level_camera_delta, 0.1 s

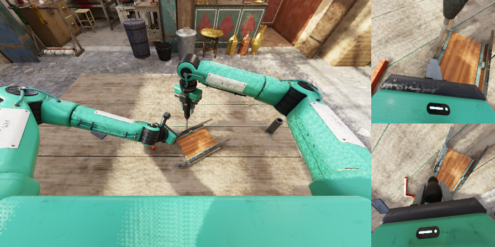R 9 445 430, -1 100 -1, 86 0 -50, 37. L -41 587 390, 51 70 50, 70 0 -71, 0. Base. Head 0 52. Camera 640, 0 79 61, 100 0 0

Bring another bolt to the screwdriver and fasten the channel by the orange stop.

R499499503500500499490 L499507500499500501500 B500500500 E500500
